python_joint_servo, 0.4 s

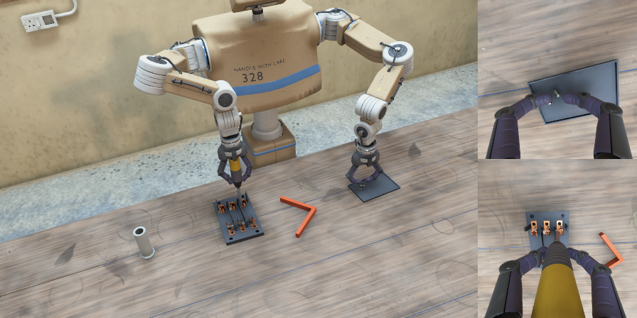R joints 113 28 -122 119 -62 6 93, 341 -219 141, 1 0 -100, 9 100 1, 26, tips 0 -22 146, 0 20 146. L joints 84 21 -108 83 -68 -4 54, 406 208 19, -1 0 -100, 14 99 0, 14, tips 0 16 130, 0 -15 131. Torso joints 495. Base. Camera 1372 -416 1025, -78 16 -61, 29 95 -12
right.servo_j([1.980, 0.483, -2.129, 2.083, -1.080, 0.107, 1.622])
right.gripper.move(0.026)
right.move_thumb(0.000, -0.022, 0.146)
right.move_index(0.000, 0.020, 0.146)
left.servo_j([1.460, 0.370, -1.892, 1.443, -1.194, -0.077, 0.938])
left.gripper.move(0.014)
left.move_thumb(0.000, 0.016, 0.130)
left.move_index(0.000, -0.015, 0.131)
torso.move(0.495)
base.move(0.000, 0.000, 0.000)

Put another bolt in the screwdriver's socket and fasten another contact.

right.servo_j([1.968, 0.483, -2.133, 2.079, -1.075, 0.096, 1.619])
right.gripper.move(0.011)
right.move_thumb(0.000, 0.000, 0.138)
right.move_index(0.000, -0.012, 0.129)
left.servo_j([1.460, 0.369, -1.892, 1.442, -1.194, -0.076, 0.937])
